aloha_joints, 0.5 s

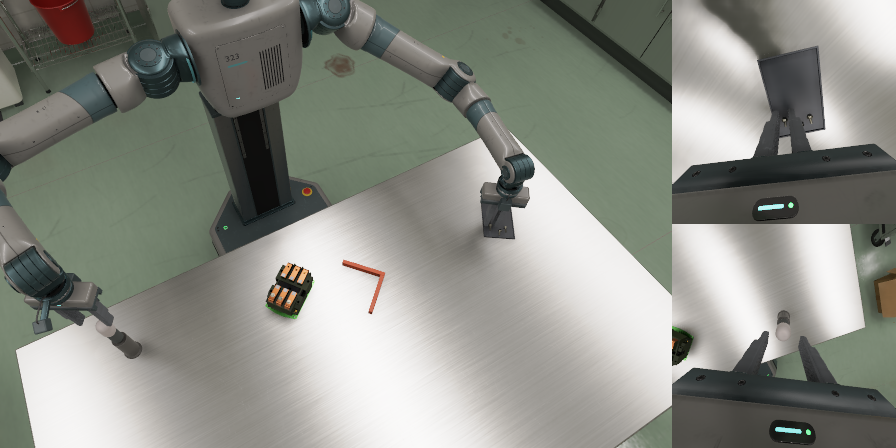R joints 74 83 -72 99 -92 92 46, 488 -600 245, -1 1 -100, -50 -87 0, 56. L joints 43 49 -43 70 61 -86 -28, 638 516 19, 3 -1 -100, 61 79 1, 17. Torso joints 754. Base. Camera 1089 -296 1293, -46 25 -85, 48 88 0
[0.758, 0.853, -0.746, 1.222, 1.065, -1.500, -0.490, 0.13, 1.287, 1.450, -1.261, 1.731, -1.597, 1.603, 0.800, 0.44, 0.754, 0.000, 0.000, 0.000]

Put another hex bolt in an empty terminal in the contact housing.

[0.757, 0.850, -0.746, 1.215, 1.067, -1.499, -0.496, 0.00, 1.288, 1.448, -1.261, 1.730, -1.597, 1.604, 0.800, 0.44, 0.753, 0.000, 0.000, 0.000]
